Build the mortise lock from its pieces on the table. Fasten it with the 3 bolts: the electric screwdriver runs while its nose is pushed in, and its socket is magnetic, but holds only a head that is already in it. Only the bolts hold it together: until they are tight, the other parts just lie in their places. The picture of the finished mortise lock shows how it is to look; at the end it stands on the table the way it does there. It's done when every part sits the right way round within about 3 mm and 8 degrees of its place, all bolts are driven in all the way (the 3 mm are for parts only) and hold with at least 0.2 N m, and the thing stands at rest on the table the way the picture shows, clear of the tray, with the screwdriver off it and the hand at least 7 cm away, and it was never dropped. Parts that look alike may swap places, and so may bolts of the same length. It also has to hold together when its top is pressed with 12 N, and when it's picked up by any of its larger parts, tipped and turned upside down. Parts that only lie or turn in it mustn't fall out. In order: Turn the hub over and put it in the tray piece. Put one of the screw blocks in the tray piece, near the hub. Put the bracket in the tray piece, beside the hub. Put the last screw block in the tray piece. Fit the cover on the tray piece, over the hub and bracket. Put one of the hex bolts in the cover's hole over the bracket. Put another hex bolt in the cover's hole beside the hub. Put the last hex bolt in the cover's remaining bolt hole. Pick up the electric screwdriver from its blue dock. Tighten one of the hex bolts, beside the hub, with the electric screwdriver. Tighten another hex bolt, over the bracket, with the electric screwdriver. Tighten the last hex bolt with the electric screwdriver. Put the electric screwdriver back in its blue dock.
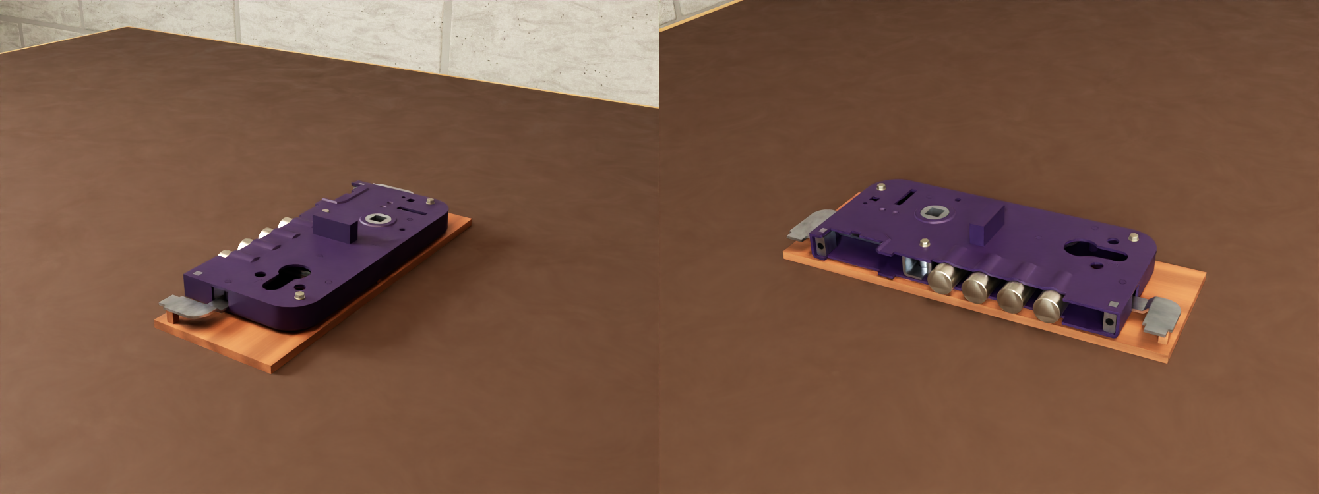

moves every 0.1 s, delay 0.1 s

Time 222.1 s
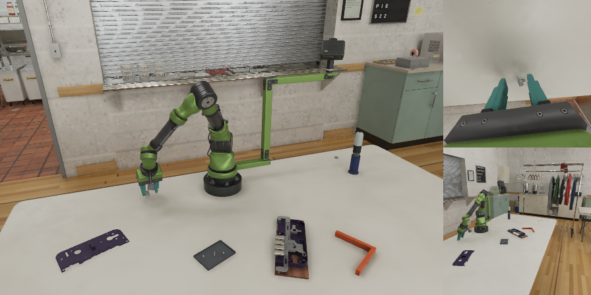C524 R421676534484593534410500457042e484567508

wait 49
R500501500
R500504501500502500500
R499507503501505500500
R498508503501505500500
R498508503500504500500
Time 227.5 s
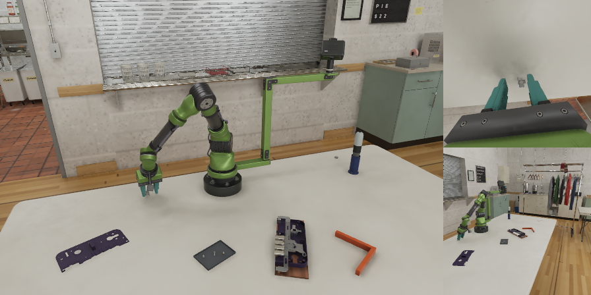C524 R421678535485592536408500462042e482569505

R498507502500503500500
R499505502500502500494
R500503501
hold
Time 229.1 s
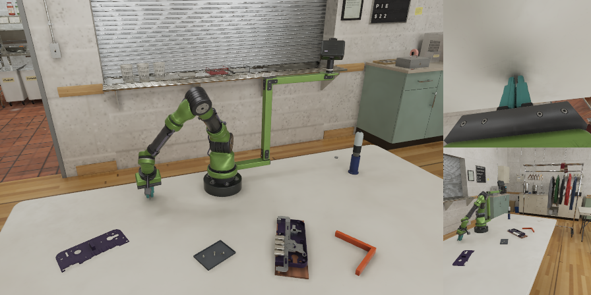C524 R420681535487592536406500465006e480571504

hold
hold
hold
R500500500500500500497
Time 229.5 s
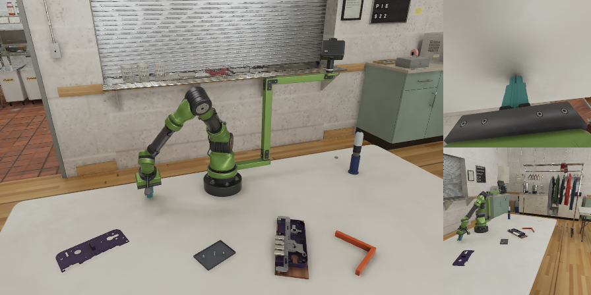C524 R420681535487592536406500465001e480571504

hold
hold
Re507509487
hold
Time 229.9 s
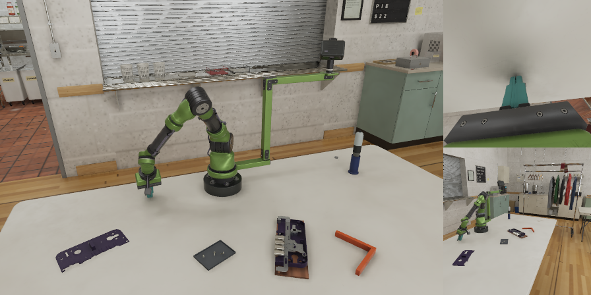C524 R420681536487592536406500465001e481572502

hold
hold
hold
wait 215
R500497500
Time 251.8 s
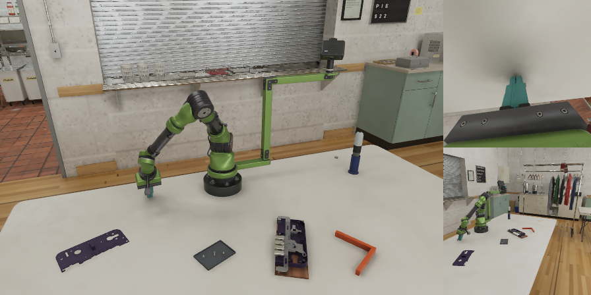C524 R420681535487592536406500465001e481573501

R500491500
R500485500501498499500
R500479500502494499500
R499480499504488498500
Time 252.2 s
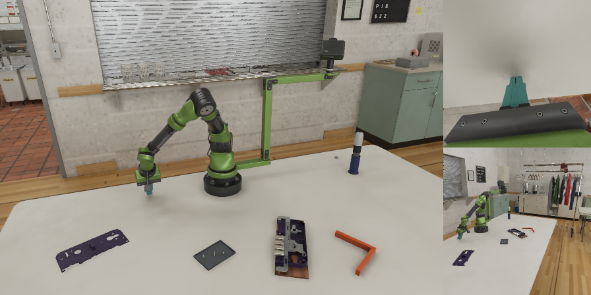C524 R420675535486592537408501461001e485570503

R499487497506479496500
R499493496509471494500
R499497495512466492500
R498499494514465491500
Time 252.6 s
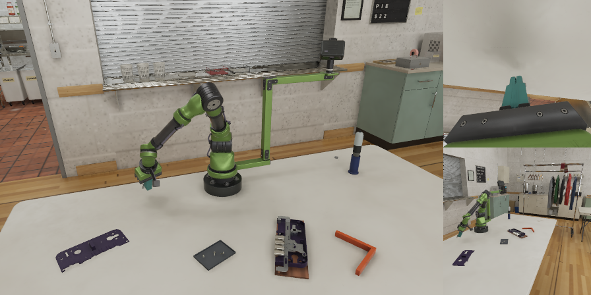C524 R420671534479589540426513434001e489568505

R499500494514466491500
R500499494515467490500
R500499494516467490500
R499500494517467489500
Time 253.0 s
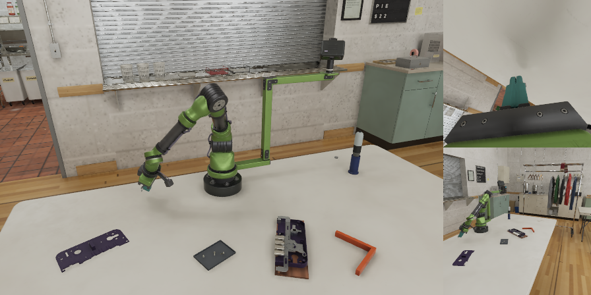C524 R419670531467582547478541412001e494569503

R499500494518468489500
R499499494519469488500
R499499495520470488500
R500499495520471487500
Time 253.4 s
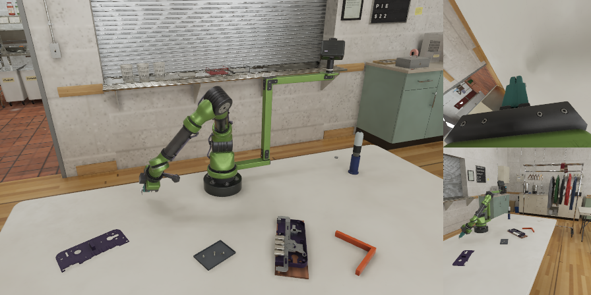C524 R419670529458574552527565429001e497571501

R501499495521472487500
R501498494522473487500
R500499494524473486500
R500499494524474485500
